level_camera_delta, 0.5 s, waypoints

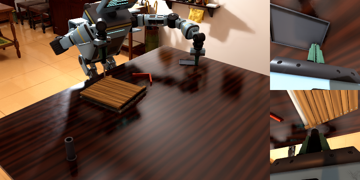R -212 715 1687, 0 100 -1, -68 -1 -74, 29. L 479 905 1987, 0 100 0, 99 0 -10, 2. Base. Camera 920, 0 50 87, 100 0 0

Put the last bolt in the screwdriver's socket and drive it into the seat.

R501486501500500500471 L499484499500502501501 B500500500
